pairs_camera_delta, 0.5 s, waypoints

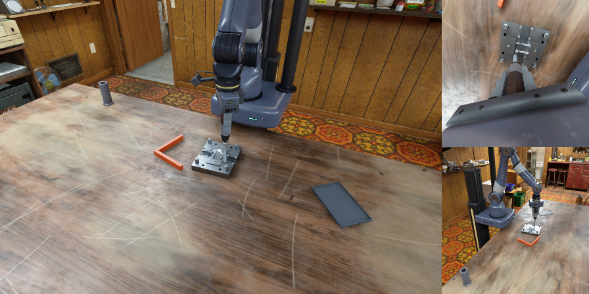R 15 -62 754, -1 81 59, -15 -59 80, 29. Base. Camera 1318, 2 -80 -60

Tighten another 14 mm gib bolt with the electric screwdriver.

position x=+0 y=+2 z=+3 rotation rx=+0.3 ry=-0.2 rz=+0.2 grip=-29
